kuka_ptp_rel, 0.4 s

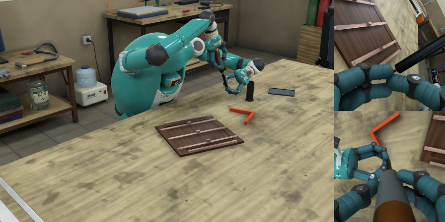R joints 133 50 -57 102 -72 91 7, 444 34 290, 11 33 -94, -13 -93 -34, 20, tips 0 -19 145, 12 17 146, -12 19 147. L joints 60 64 -17 111 -54 66 -94, 448 87 147, -14 -92 -37, -66 -19 73, 0, tips 0 5 129, 12 -4 131, -12 -4 131. Torso joints 339. Base. Camera 1507 -1330 813, -66 63 -41, 69 72 -1

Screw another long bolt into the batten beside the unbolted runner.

R: GRIP(4.8)
L: PTP_REL {A1 -0.74, A2 -0.20, A3 0.01, A4 -0.33, A5 -0.15, A6 0.15, A7 -0.90}
